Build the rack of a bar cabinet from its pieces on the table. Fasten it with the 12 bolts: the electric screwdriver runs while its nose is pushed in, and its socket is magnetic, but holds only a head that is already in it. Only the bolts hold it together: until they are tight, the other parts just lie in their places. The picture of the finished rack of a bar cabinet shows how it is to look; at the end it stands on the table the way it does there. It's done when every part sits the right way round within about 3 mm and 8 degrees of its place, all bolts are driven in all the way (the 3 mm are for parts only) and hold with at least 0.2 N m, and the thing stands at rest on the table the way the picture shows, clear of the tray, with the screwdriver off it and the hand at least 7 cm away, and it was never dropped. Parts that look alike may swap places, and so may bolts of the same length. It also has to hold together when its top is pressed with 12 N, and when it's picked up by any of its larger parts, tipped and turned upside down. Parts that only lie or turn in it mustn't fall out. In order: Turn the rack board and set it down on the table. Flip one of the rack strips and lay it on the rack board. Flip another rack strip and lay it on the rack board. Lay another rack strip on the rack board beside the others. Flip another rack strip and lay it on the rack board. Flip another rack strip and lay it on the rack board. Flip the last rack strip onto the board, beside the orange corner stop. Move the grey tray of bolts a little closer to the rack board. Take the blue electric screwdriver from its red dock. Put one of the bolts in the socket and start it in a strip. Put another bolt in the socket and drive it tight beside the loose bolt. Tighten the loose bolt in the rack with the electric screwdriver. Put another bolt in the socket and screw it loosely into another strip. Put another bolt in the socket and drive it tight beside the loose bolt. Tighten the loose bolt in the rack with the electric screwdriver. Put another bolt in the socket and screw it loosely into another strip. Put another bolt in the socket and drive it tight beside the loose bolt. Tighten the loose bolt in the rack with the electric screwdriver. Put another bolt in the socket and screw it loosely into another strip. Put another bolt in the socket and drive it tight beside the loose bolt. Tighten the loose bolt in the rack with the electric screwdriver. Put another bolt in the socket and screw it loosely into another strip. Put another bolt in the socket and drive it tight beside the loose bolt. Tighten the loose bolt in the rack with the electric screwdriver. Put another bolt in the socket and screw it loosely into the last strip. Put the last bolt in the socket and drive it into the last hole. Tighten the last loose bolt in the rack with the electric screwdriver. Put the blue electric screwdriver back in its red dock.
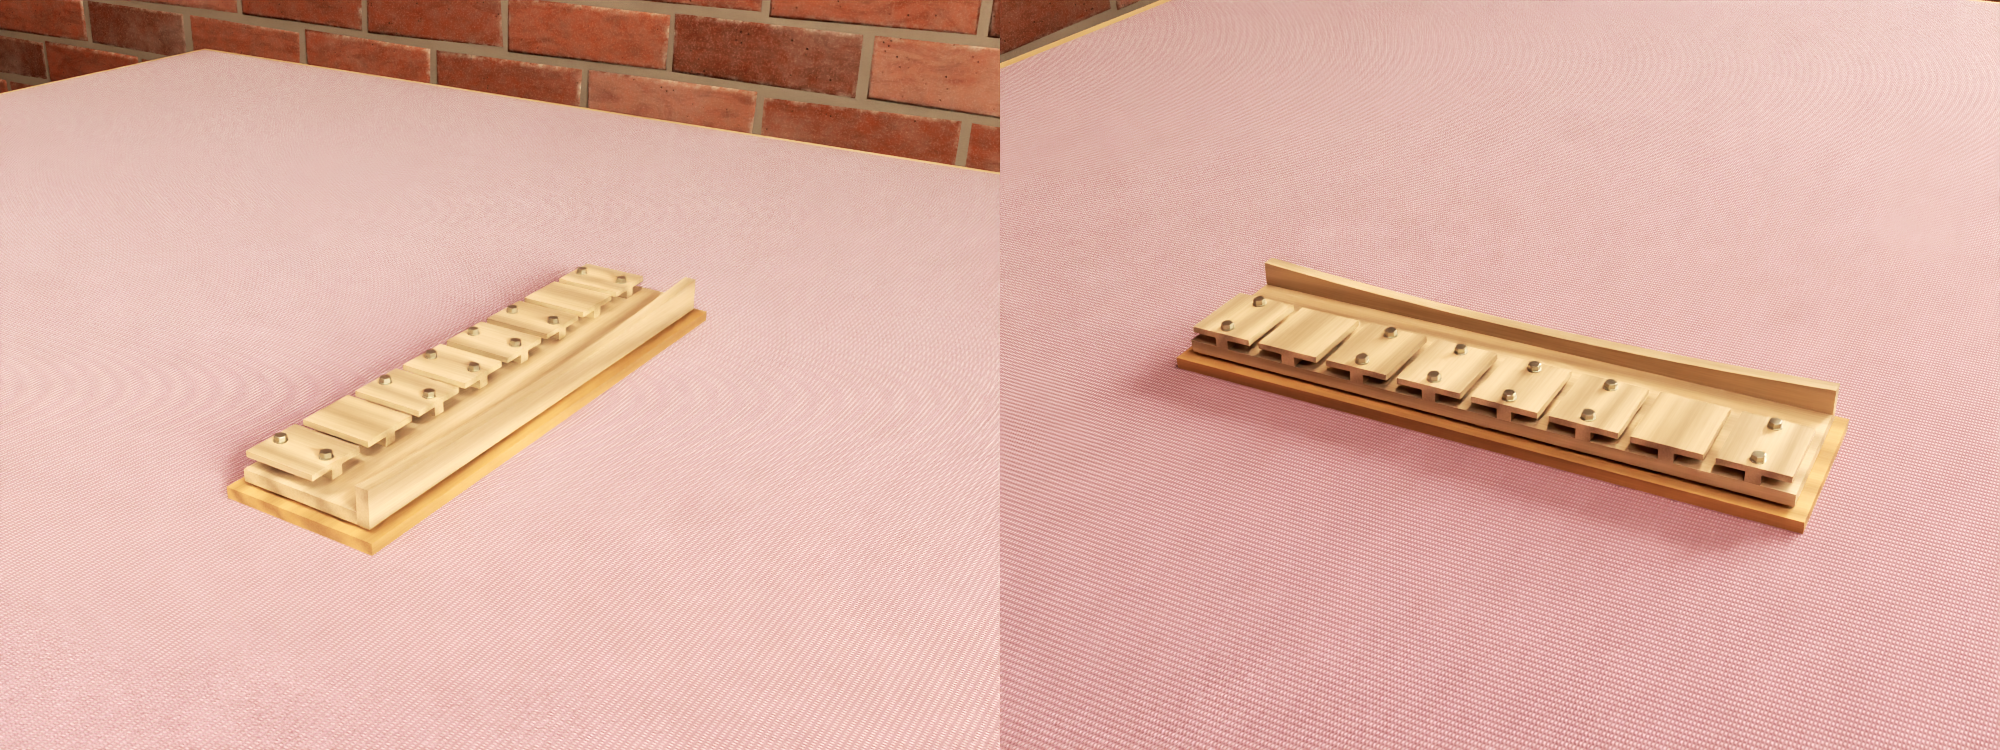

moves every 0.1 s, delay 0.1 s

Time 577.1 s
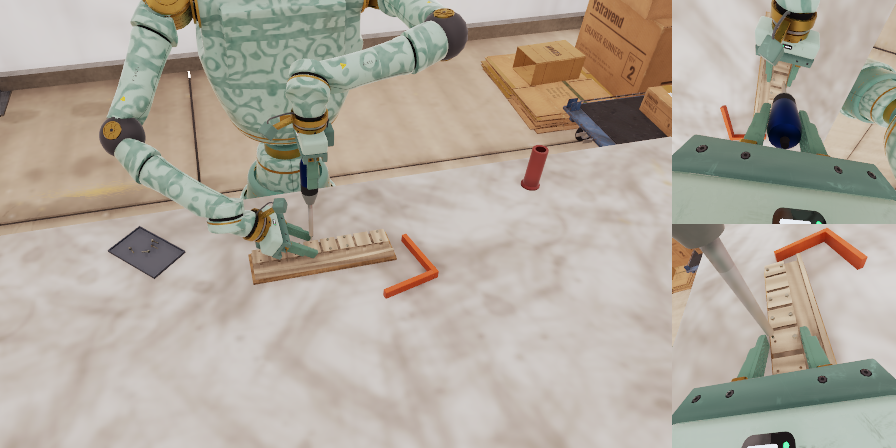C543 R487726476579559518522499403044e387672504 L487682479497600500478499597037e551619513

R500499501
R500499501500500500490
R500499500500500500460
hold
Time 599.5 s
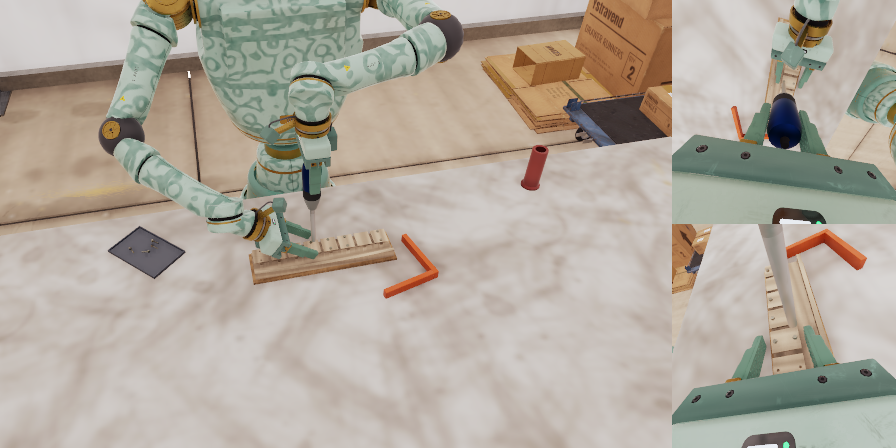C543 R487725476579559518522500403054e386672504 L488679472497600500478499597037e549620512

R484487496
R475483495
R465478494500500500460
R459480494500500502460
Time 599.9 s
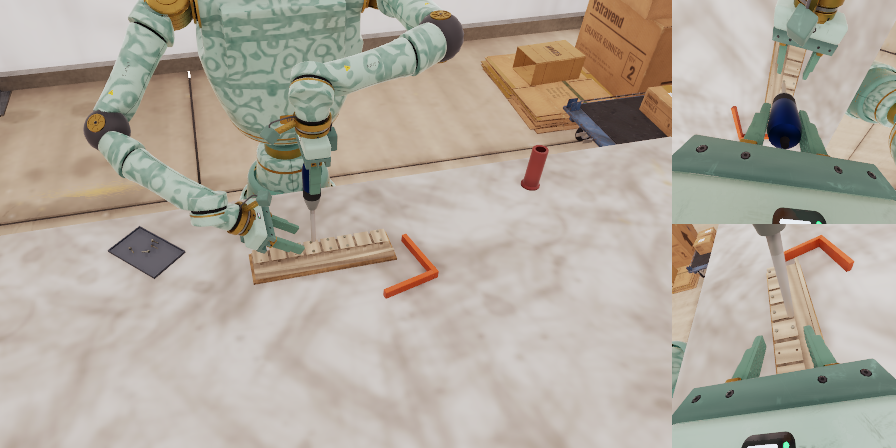C543 R478719473579559517522499402054e380668504 L488679472497600500478499597037e549620512

R455486496500501506460
R452493499500502512486
R450500502499502516500
R448504503499502518500
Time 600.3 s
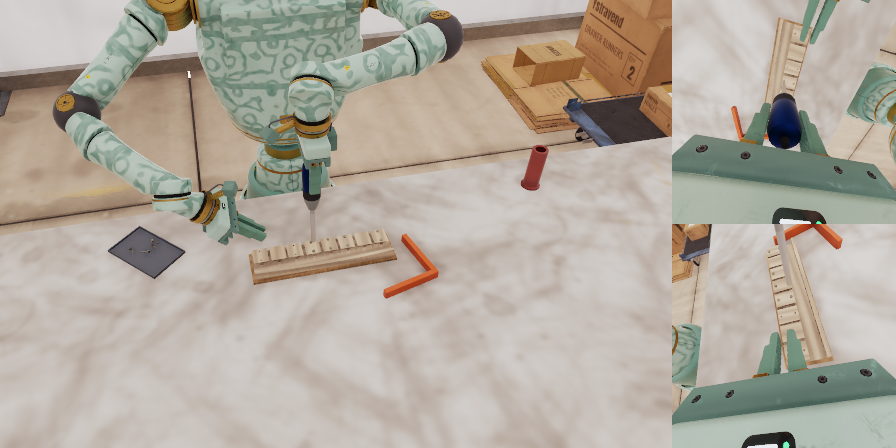C543 R458714472571569515519501402010e366659507 L488679472497600500478499597037e549620512

R448505503499503519500
R448505504498503519500
R449505505498503519500
R448504504498503520500
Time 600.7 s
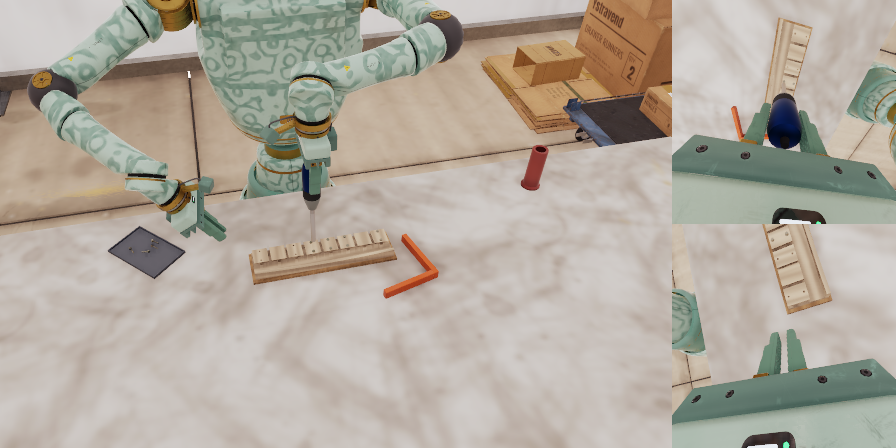C543 R436716473551585510514503401010e355649511 L488679472497600500478499597037e549620512

R447503504498504519500
R447503504497504519500
R448502504497504519500
R449503503497504519500
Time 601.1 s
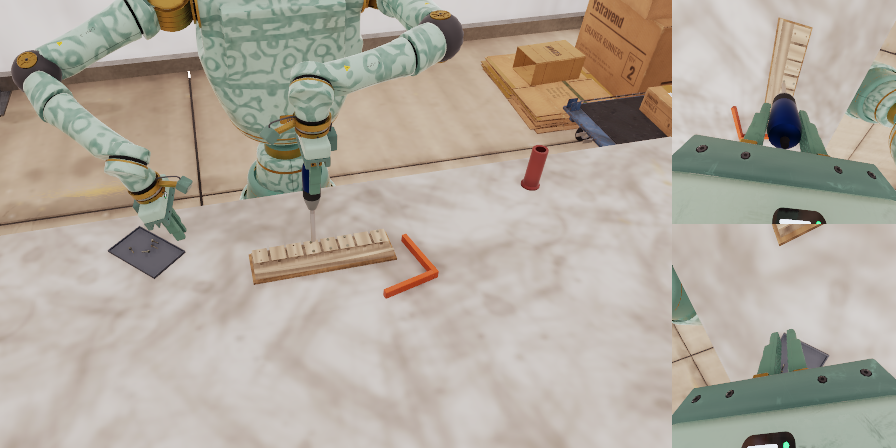C543 R415717475529596505508503400010e348642516 L488679472497600500478499597037e549620512

R448504502497504519500
R454509501497503515500
R465516502498502510500
R479518503
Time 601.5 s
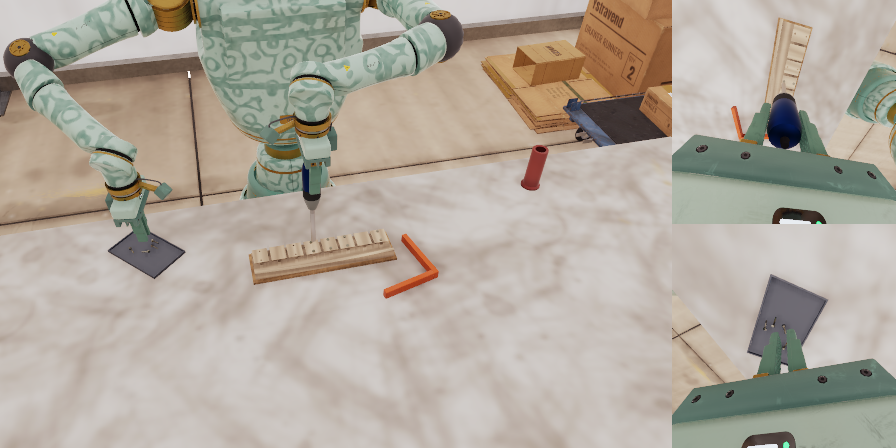C543 R394719475505600500502499400010e343638521 L488679472497600500478499597037e549620512

R491515501
R498509500
R500504501
hold
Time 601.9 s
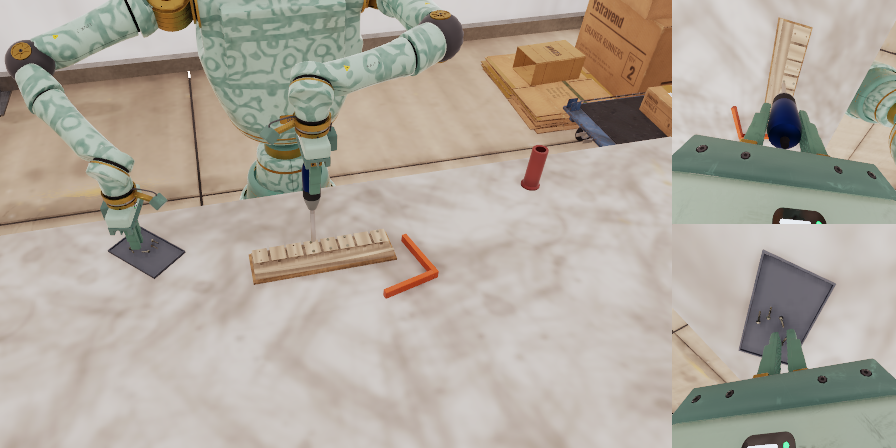C543 R388726476501600499502499400010e343639522 L488679472497600500478499597037e549620512

hold
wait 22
R501500500500499501503
R503503500500495501500
R506508500500492500500
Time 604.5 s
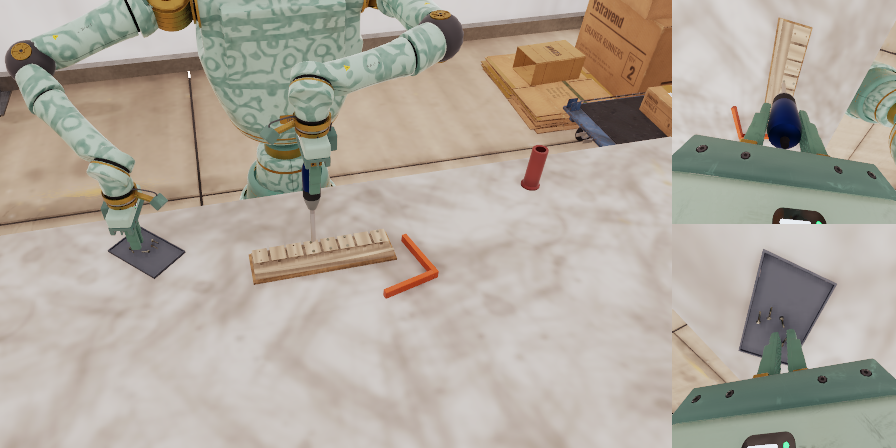C543 R389726476500600499502499400013e343639522 L488679472497600500478499597037e549620512

R505511500500493500500
R502511501
R500508501
R500504501
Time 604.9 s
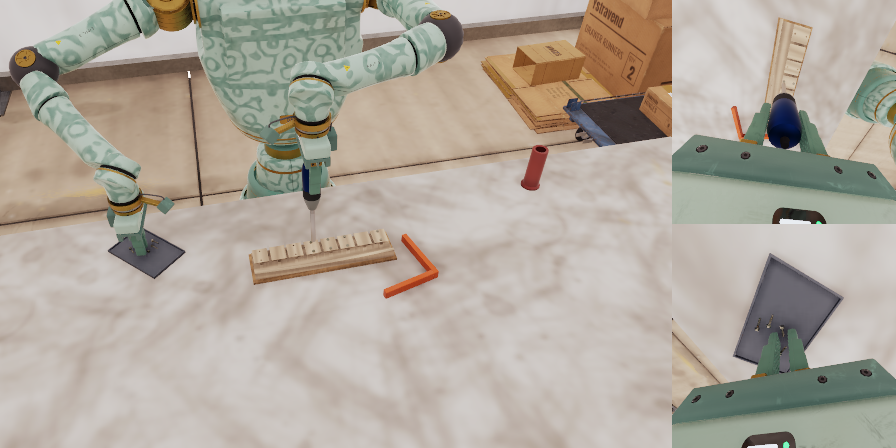C543 R390731476500600499511499401013e345642520 L488679472497600500478499597037e549620512

hold
R500500500
hold
hold
hold
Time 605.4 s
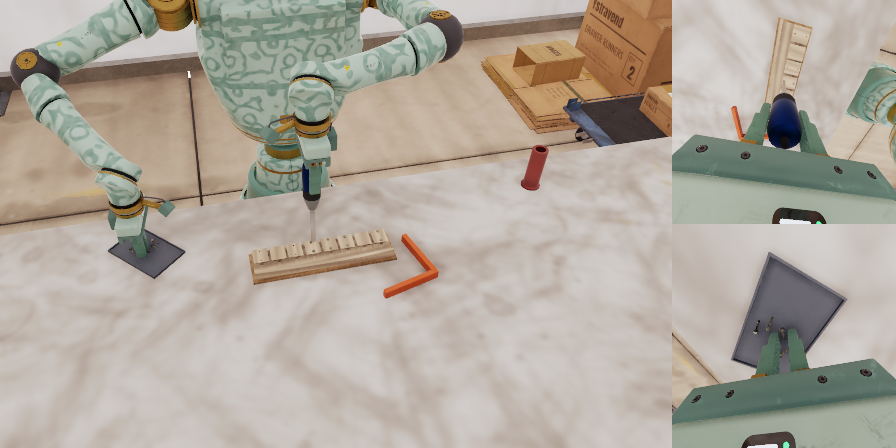C543 R390732476500600499511499401013e345643520 L488679472497600500478499597037e549620512

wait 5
R499499501500500500495
hold
R500500501500500500497
hold
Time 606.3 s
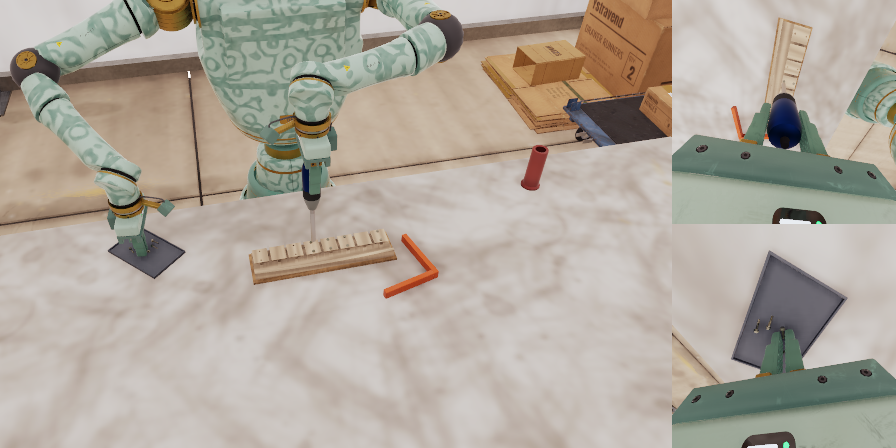C543 R390732476500600499511499401002e345642520 L488679472497600500478499597037e549620512

hold
hold
R500499500500500500497
hold
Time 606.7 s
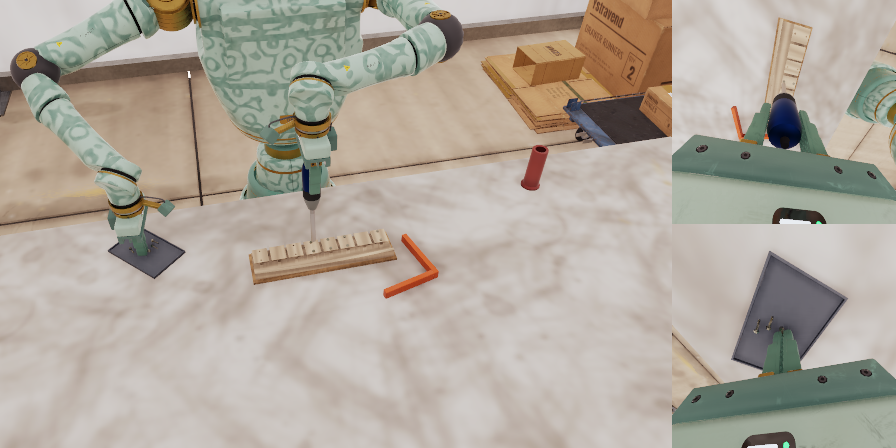C543 R390732476500600499511499401001e345643520 L488679472497600500478499597037e549620512

hold
hold
R500500501
hold
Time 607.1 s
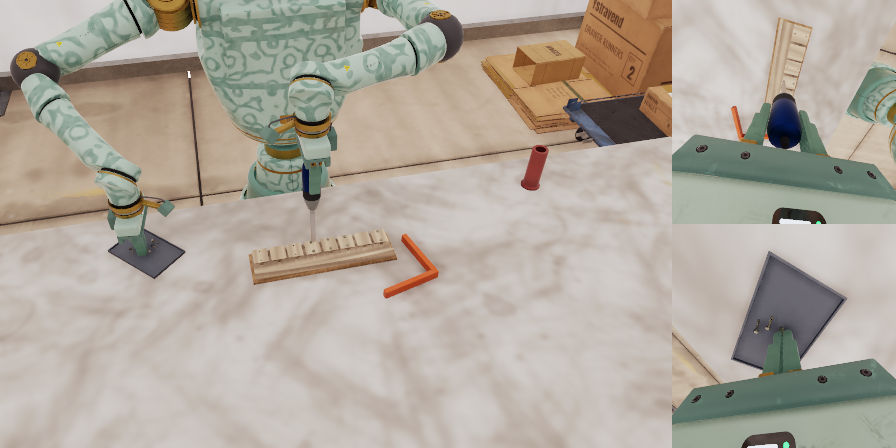C543 R390732476500600499511499401001e345643520 L488679472497600500478499597037e549620512

hold
hold
hold
hold
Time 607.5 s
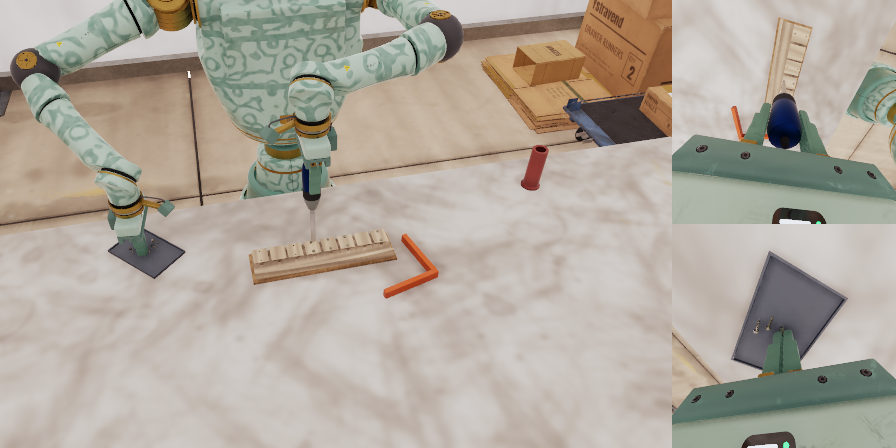C543 R390732476500600499511499401002e345643520 L488679472497600500478499597037e549620512

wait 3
R500498500 L498497502
R500494500 L495494506
R500489501 L491489510
R501484501 L487484513
R505484502499501497500 L485482515
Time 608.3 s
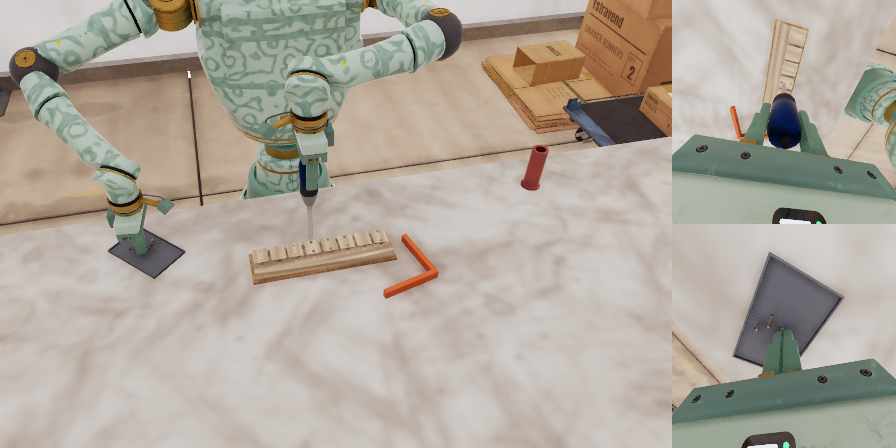C543 R390730476500600499511499401002e344641521 L486677474497600500478499597037e548618512

R512490503498502493500 L484481515
R521494505498503487500 L483482516
R530495507497504480500 L483481515
R536494508496505476500 L483481516
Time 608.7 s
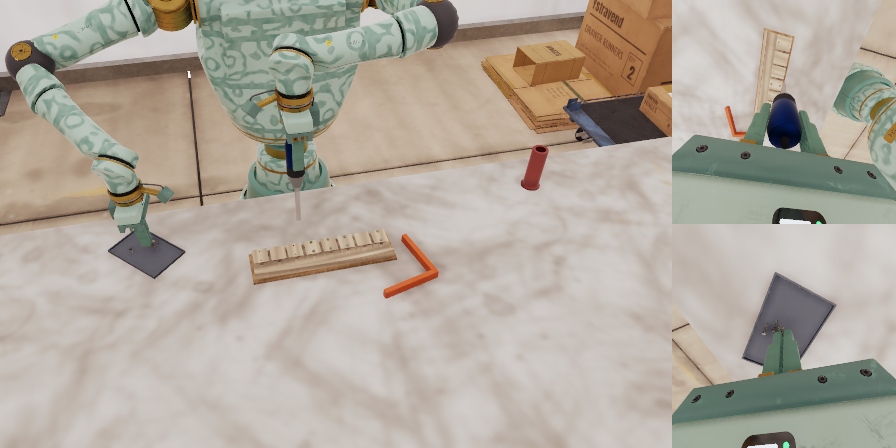C543 R395725477510599497508496400002e343639523 L479670480497600500478499597037e545612512

R538493508496505475500 L482482517
R538493509496505475500 L484487516
R538493509497504474500 L489497511
R539492509498504474500 L494505507
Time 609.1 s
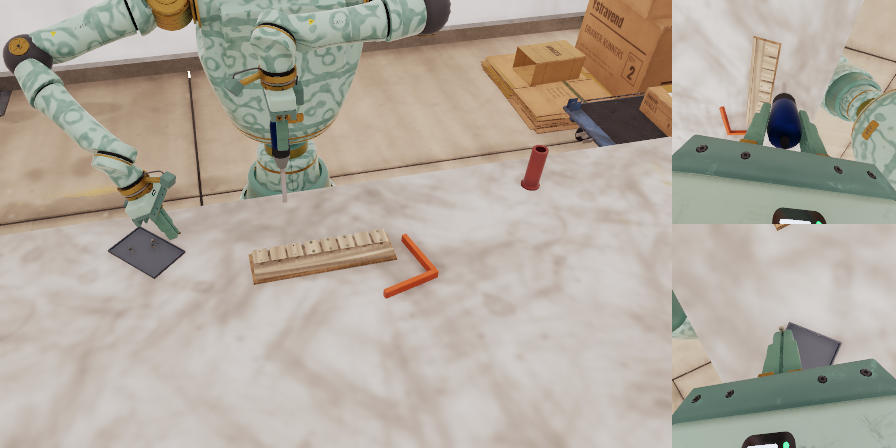C543 R412723480543590490498490401002e340638527 L472663487497600500478499597037e541606512

R538492509498504475500 L498507504
R538492510498504474500 L500505502
R537492510498504474500
R536492509499504475500
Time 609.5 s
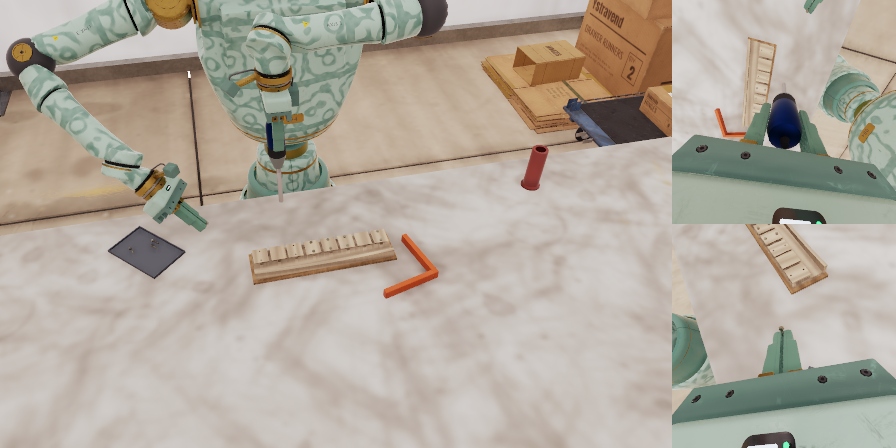C543 R429719484572567484488490401002e340642529 L470666489497600500478499597037e540607512

R536491510499503475500 L500499500
R536489510499502474500
R534489509499502474500e521557536
R535489508500502476500e529558537
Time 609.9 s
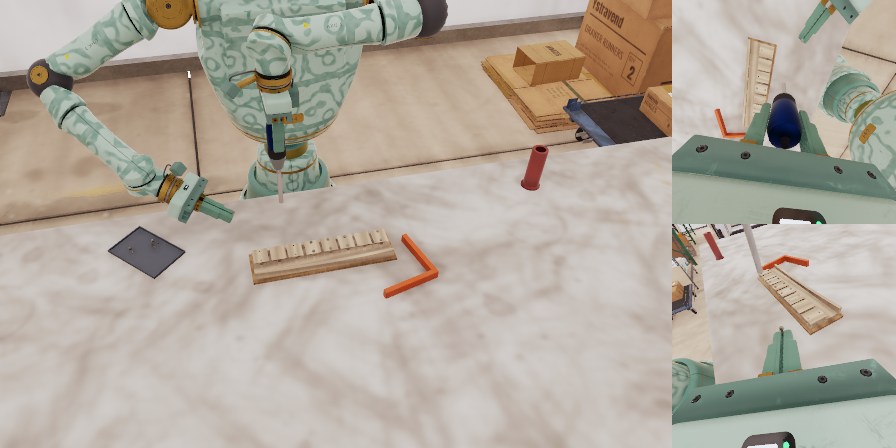C543 R444715488591536480481494402002e344659536 L470666489497600501478499597037e540607512

R537491506500502479500e536554532
R539493503500501485500e537543520
R538496499500501493500e533530507
R532498497e526520499
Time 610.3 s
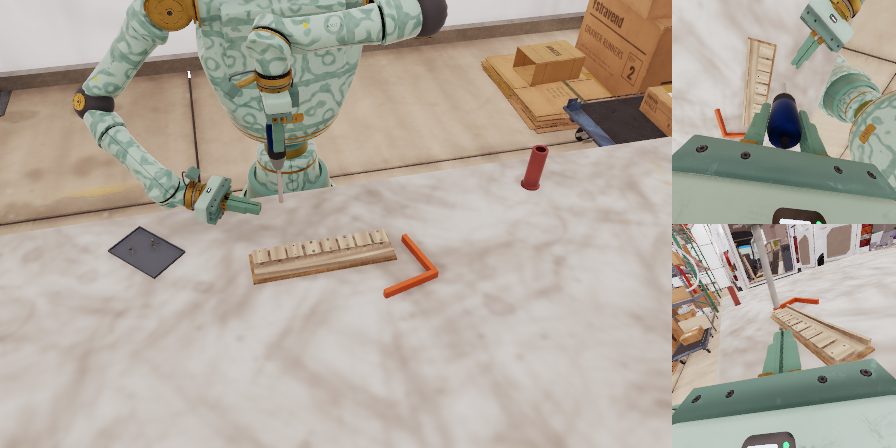C543 R460711490597507478478500402002e358681549 L470666489497600500478499597037e540607512

R522499497
R513500498
hold
R501499501
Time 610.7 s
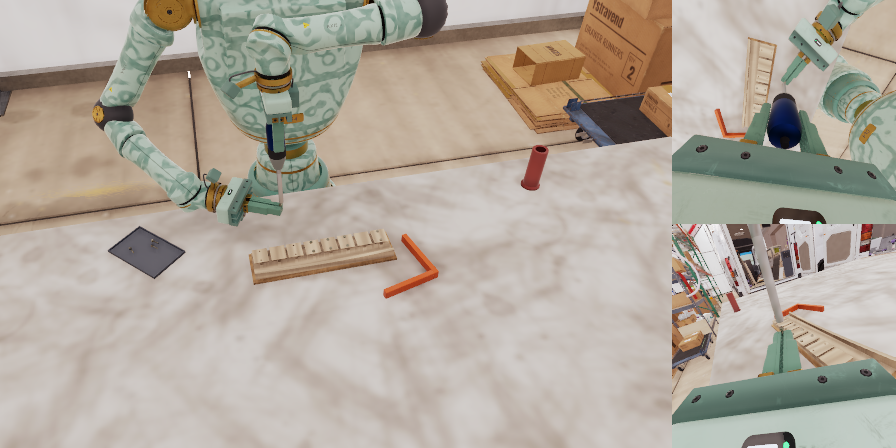C543 R471711489597505478478501403002e366687548 L470666489497600500478499597037e540607512

hold
hold
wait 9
L500500501
L500503502
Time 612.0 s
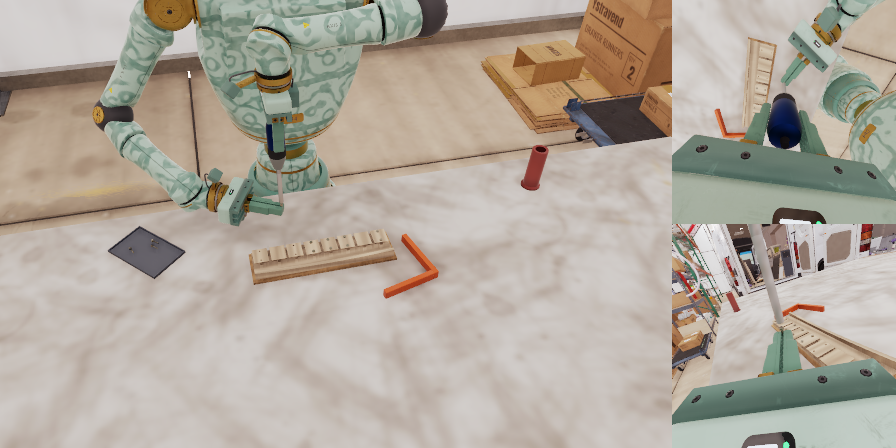C543 R471711489597506478478501403002e366687548 L470666489497600500478499597037e540607512

L500505502
L500505501
L500504501
L500504501
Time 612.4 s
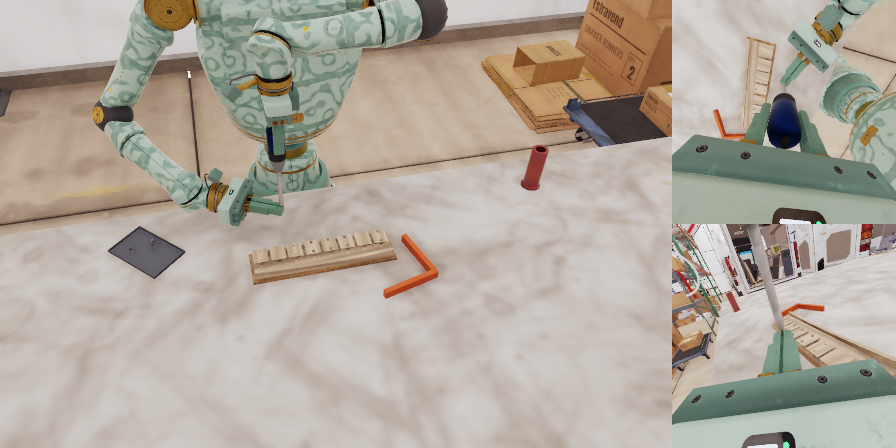C543 R471711489597506478478501403002e366687548 L470668489497600500477499597037e540609511

L500505501
L500506501
L500506501
R500497500
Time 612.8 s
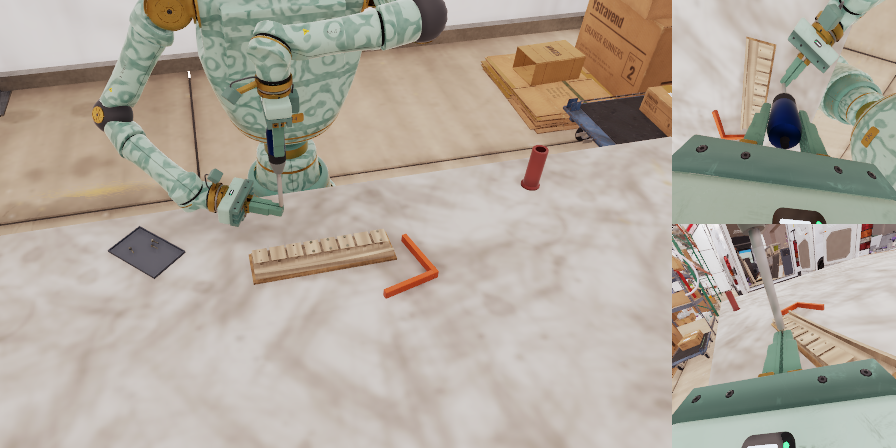C543 R471712489597507478478501403002e366686547 L470670489497600500477499597037e540610511

hold
hold
L500500502
L500498502
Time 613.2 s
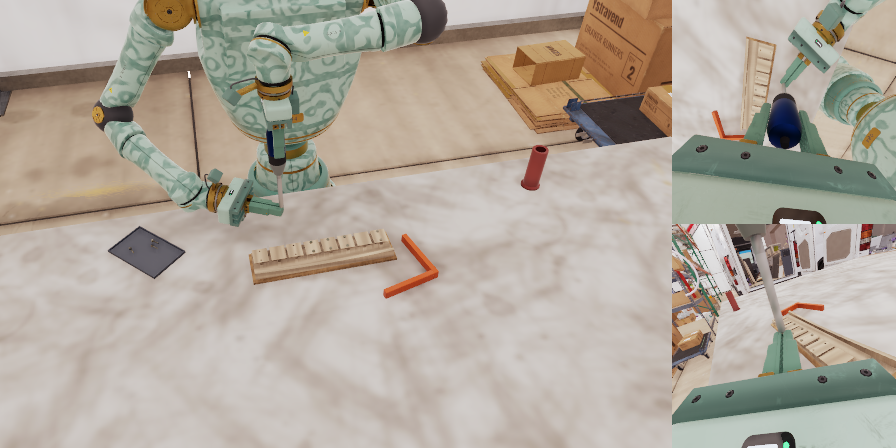C543 R471711489597506478478501403002e366687548 L470670489497600500477499597037e540610511

L500498501
hold
hold
hold
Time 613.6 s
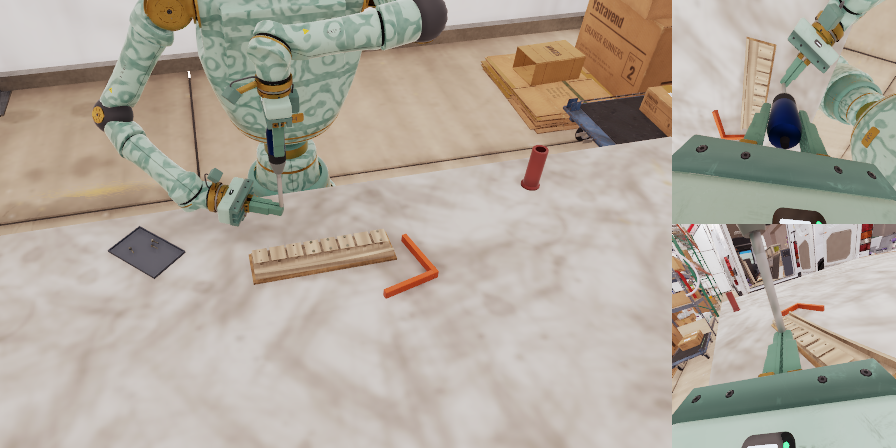C543 R471711489597506478478501403001e366687547 L470670489497600500477499597037e540609511

hold
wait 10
R500499500500500499540 L500499501
R500499500500500499540 L500498501
R499500499500500500540 L501495499
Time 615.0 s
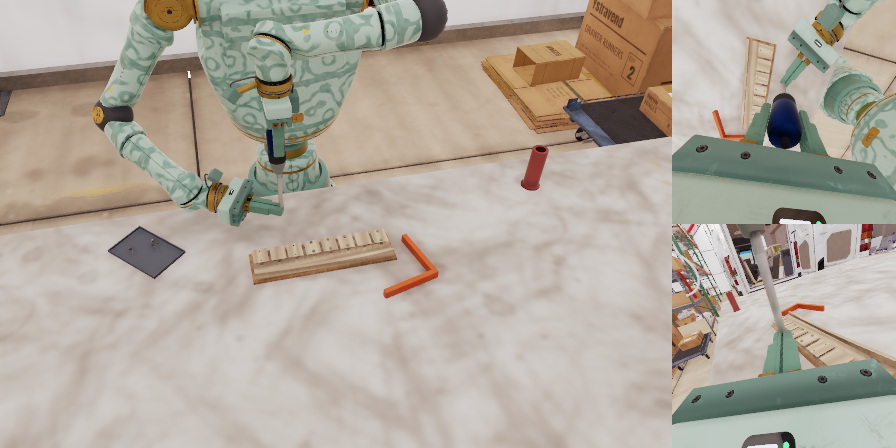C543 R471711488597506478478501403010e366687548 L470670489497600500478499597037e540609511

R496503496500500500517 L503491494
R496505492500497504500 L505491490
R501507489500492511500 L506497486
R505508487500489517500e494478452 L508502483
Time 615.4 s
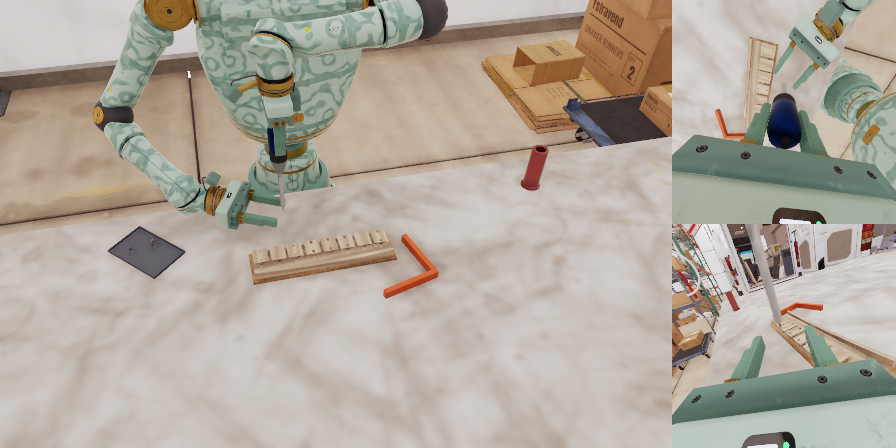C543 R470712487597506478478501402056e366686545 L471668487497600501478499597037e540608512

R506508487500487519500 L509505483
R505508488499487520500 L509505485
R504508488499486520500 L508505485
R503508488500486519500 L507506485
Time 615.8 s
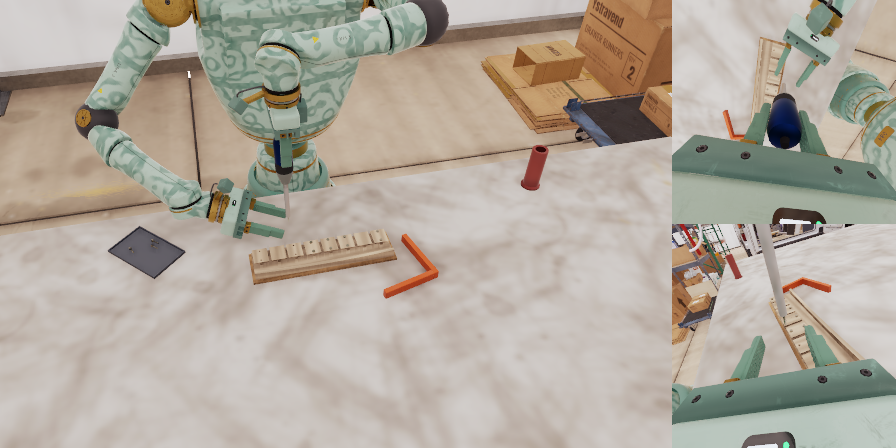C543 R473716481594533497498497400056e365676524 L475670479497600501478499597037e541611511

R504508488500486518500 L507507486
R505509488500488515500 L507510487
R506510488500492510500 L506516488
R506510491 L505519491
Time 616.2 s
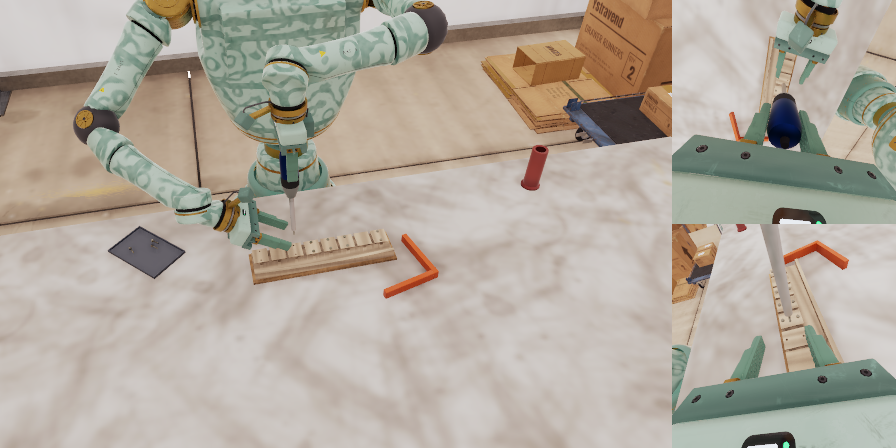C543 R474720476582555515518499402056e373669509 L478674473497600501478499597037e540615511

R505508495500499502500 L503516496
R503504499 L501509500
R501501501
hold
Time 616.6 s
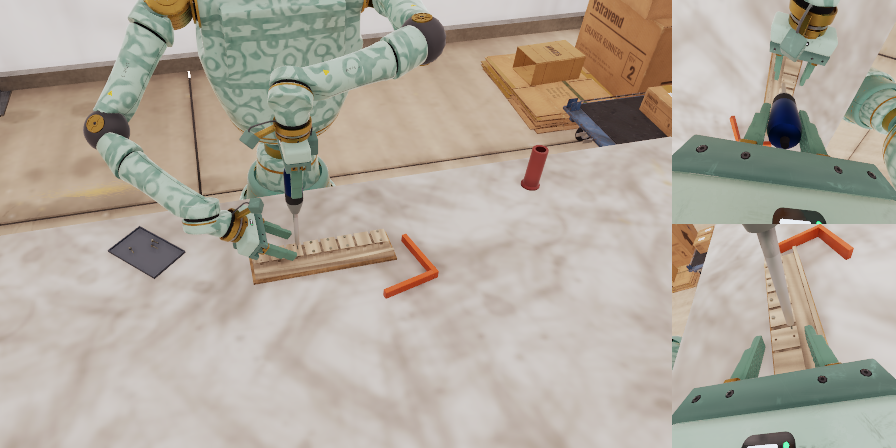C543 R476724473579559518522500402056e379669506 L479681470497600500478499597037e540620510

hold
hold
L500499501
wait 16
R500500500500500500494
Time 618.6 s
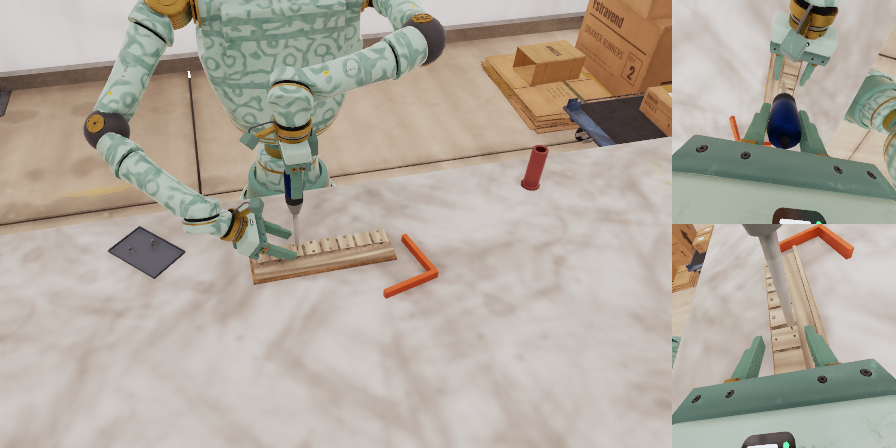C543 R476724473579559518522500402056e379669506 L479681470497600500478499597037e540621510

R503502501 L499499500
R506504502500500499497 L499500500
R505505502 L499500500
R503505501 L499500500
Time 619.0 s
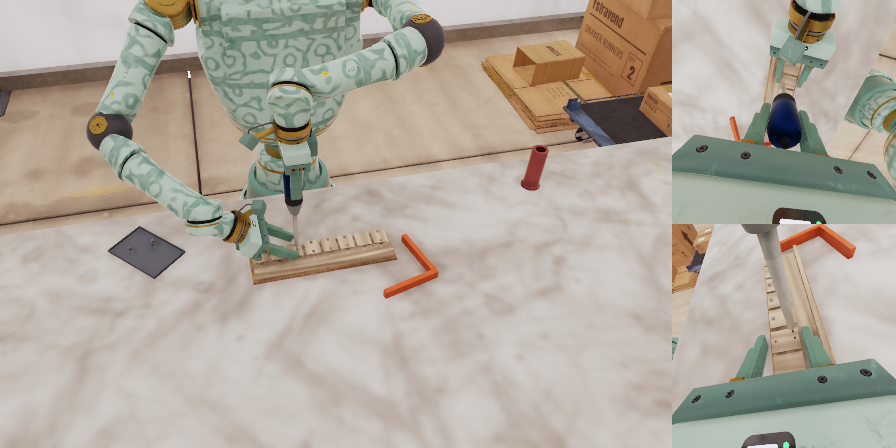C543 R477725473579558518522500402047e380670506 L479682470497600500478499597037e540621510

R502504501 L499500500
hold
hold
R499499500500500500460
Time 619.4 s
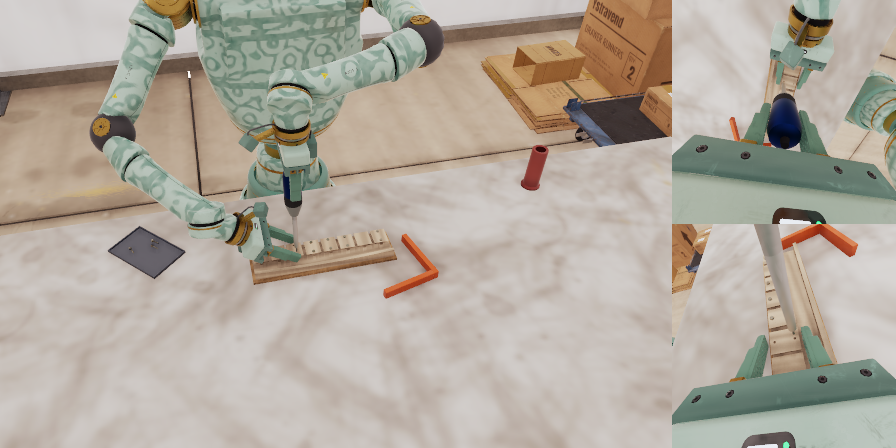C543 R478727473579558518522500402047e381671506 L479682470497600500478499597037e540621510

R499499500500500500460
R500499500499500500490
R500500501499500500490
R500500501500500500490
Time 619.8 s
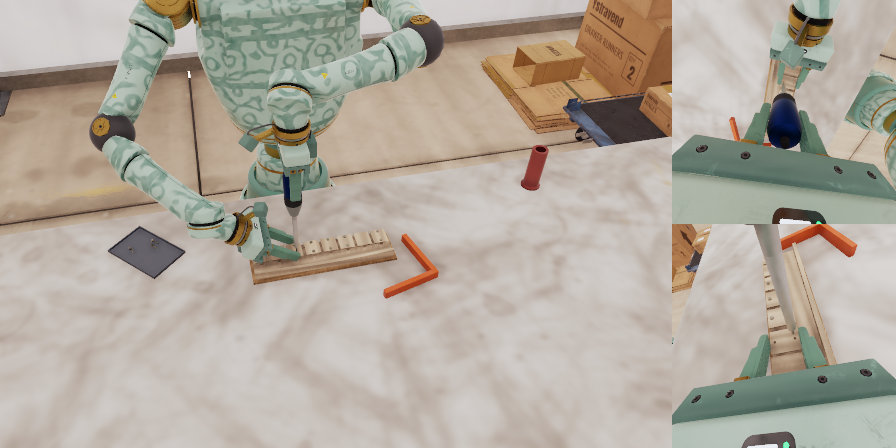C543 R478727473579558517522499402040e381671506 L479682470497600500478499597037e540621510

hold
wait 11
R501499501
hold
hold
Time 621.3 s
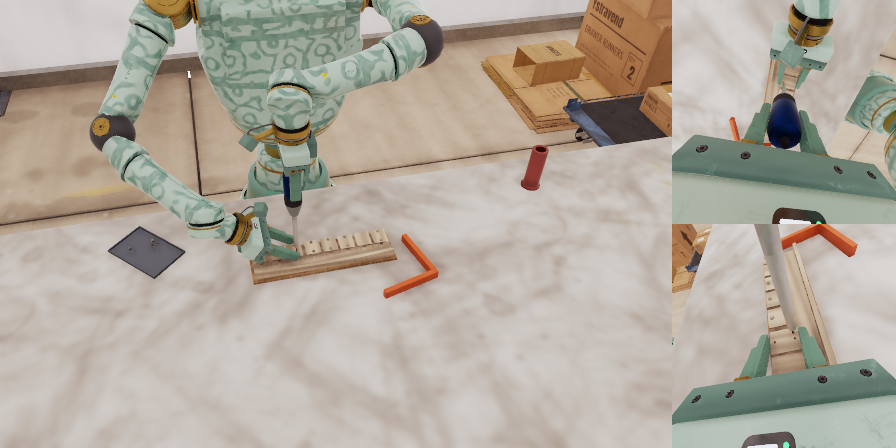C543 R478727473579558518522500402040e381671506 L479682470497600500478499597037e540621510

hold
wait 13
L499502500
L498506500
L498505501
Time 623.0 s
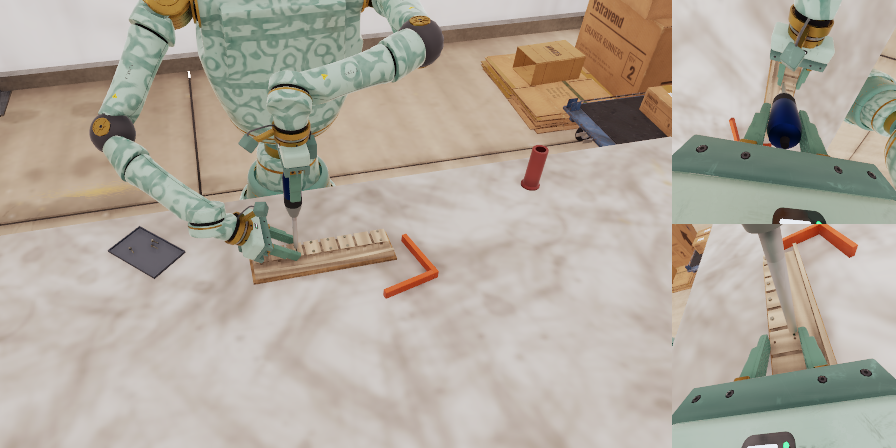C543 R478727473579558517522500402040e381671506 L479683470497600501478499597037e539622510

L499501501
hold
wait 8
L500499500
L500500500
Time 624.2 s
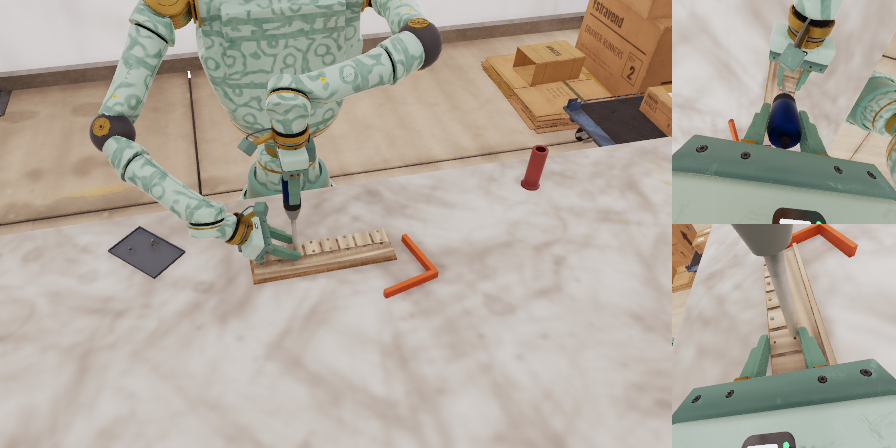C543 R478727473579558517522500402040e381671506 L478684470497600500478499597037e539623510

hold
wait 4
L500500501
L500501501
L500503501
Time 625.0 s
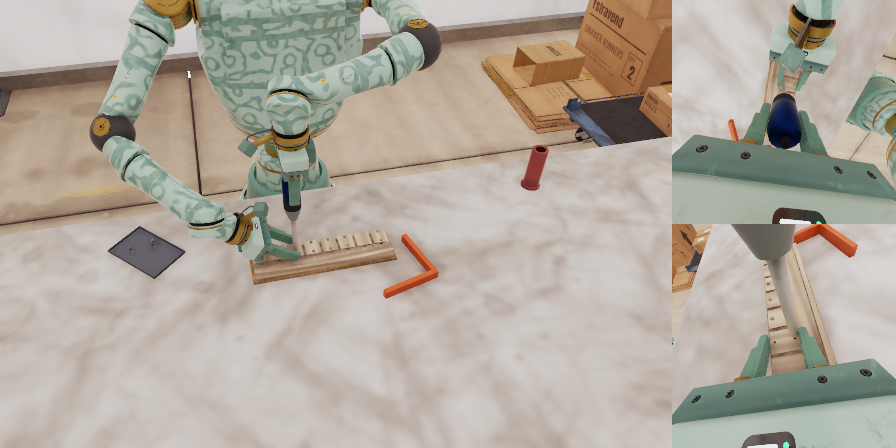C543 R478727473579558517522500402040e381671506 L478685470497600500478499597037e539623510

L500503501
L500503501
L500503501
hold
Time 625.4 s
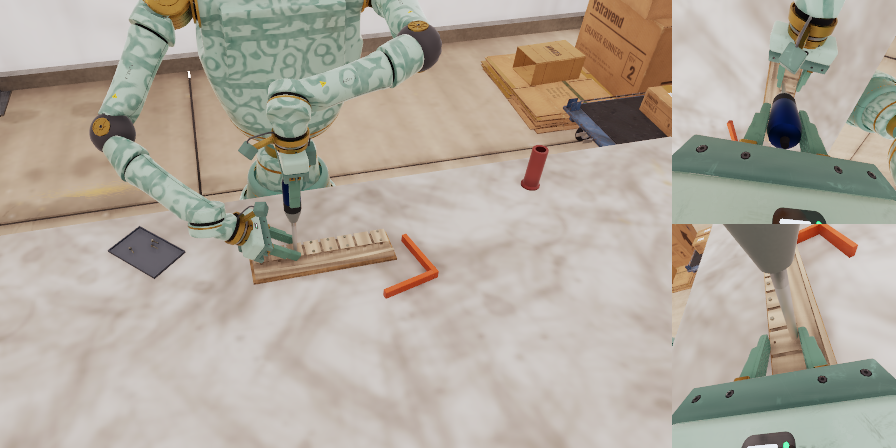C543 R478727474579558517522500402040e381671506 L478686470497600500478499597037e539624510

L500502500
L500502500
hold
L500503501
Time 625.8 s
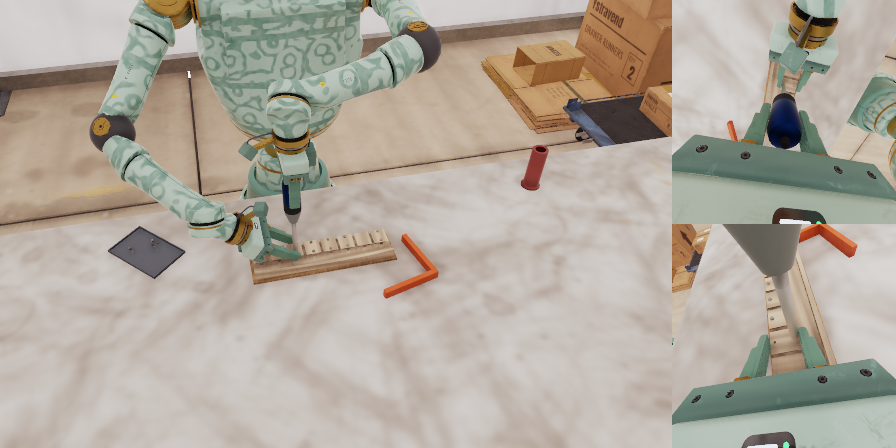C543 R478727473579558517522499402040e381671506 L478687470497600500478499597037e539624510

hold
hold
hold
hold
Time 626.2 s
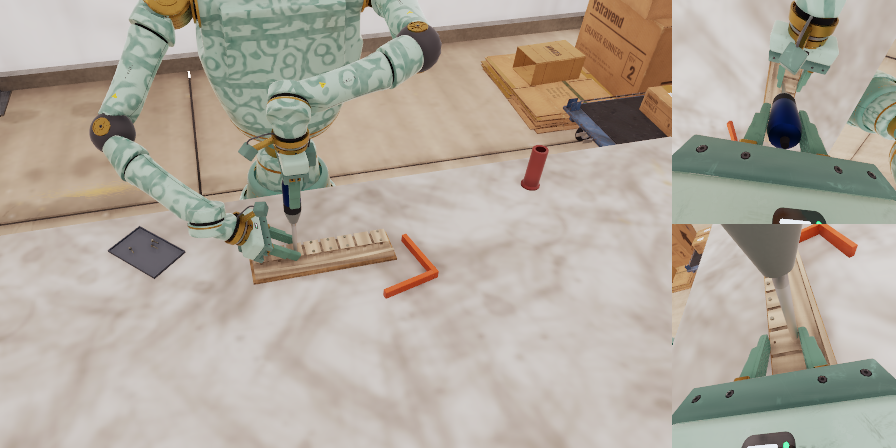C543 R478727473579558517522499402040e381671506 L478687470497600500478499597037e539624510

hold
L500503501
hold
hold
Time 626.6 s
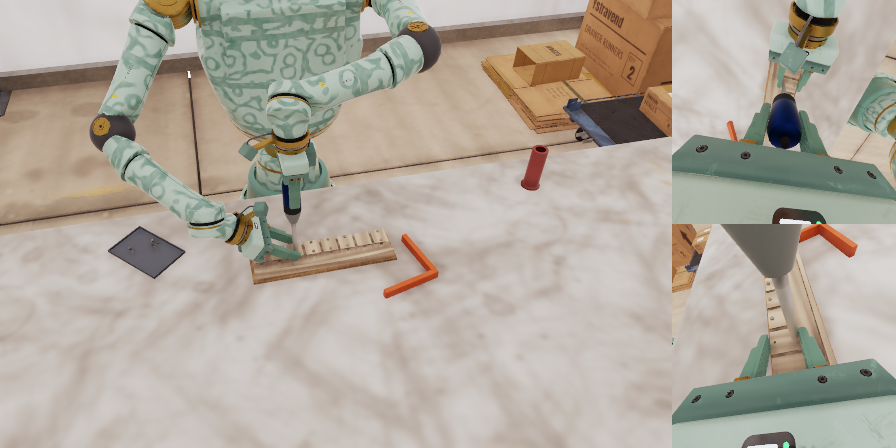C543 R478727473579558517522499402040e381671506 L478687470497600500478499597037e539625510

hold
hold
hold
hold
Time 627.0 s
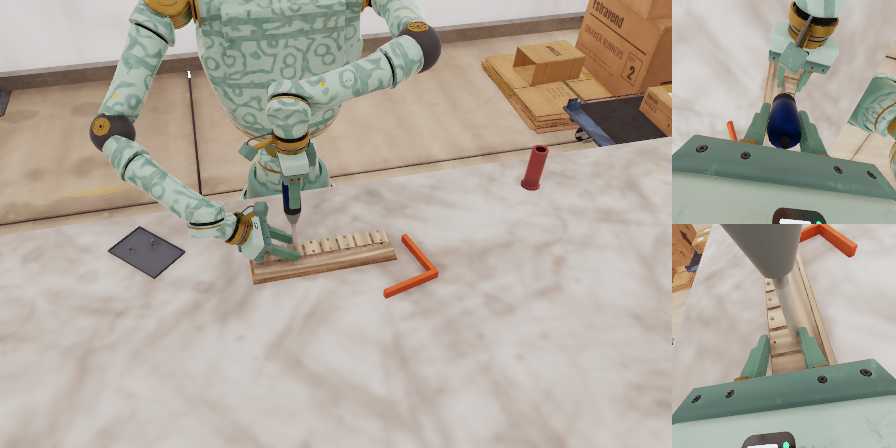C543 R478727473579559517522499402040e381671506 L478687470497600500478499597037e539625510

Le500510500
L500502500
R501500500
R501499500
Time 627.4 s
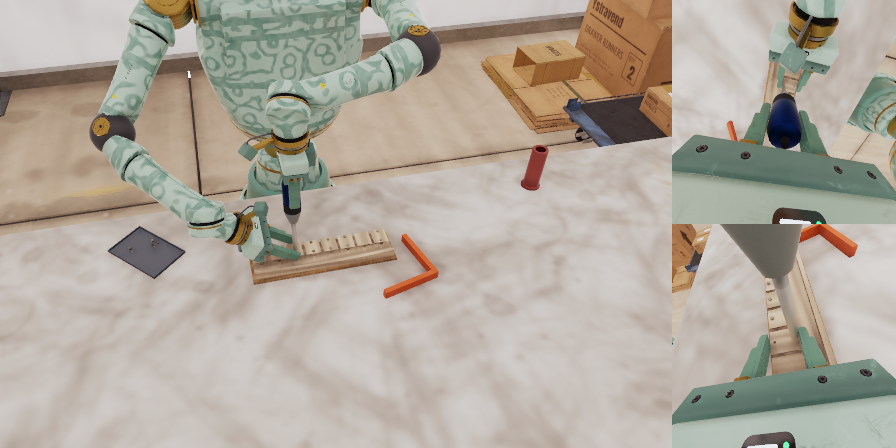C543 R478727473579559517522499402040e381671506 L478687470497600500478499597037e539626510

L500502500
R501499501
L500502501
hold
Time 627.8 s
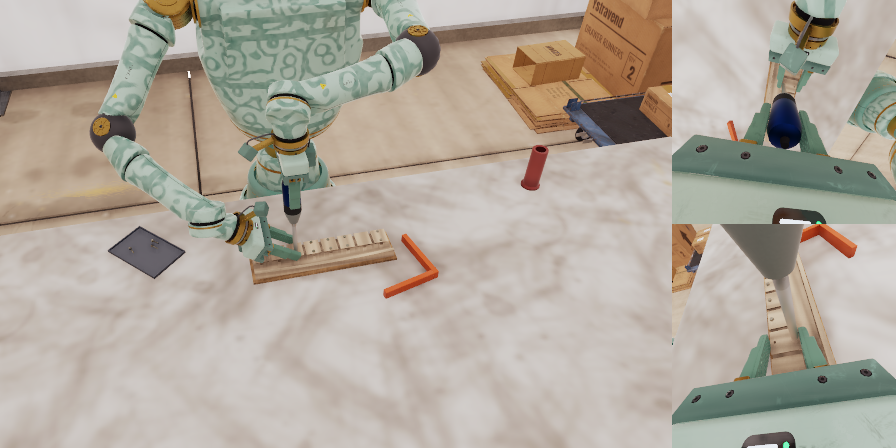C543 R478726473579559517522499402040e381671506 L478687469498600501478499597037e538626510

R501500502
R500500502
R499500501 L499502501
R499500501 L499502501
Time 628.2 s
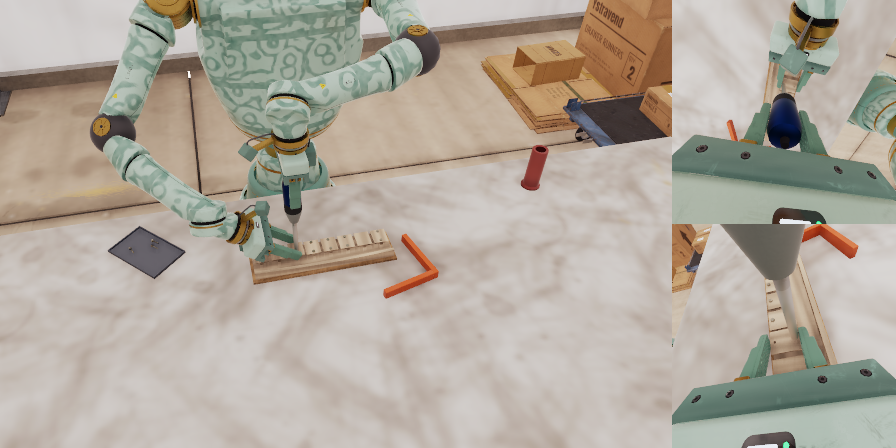C543 R479727474579559517522499402040e381671506 L478687470498600501478499597037e538626510

L499502501
hold
R499500501 L499502501
L499502500
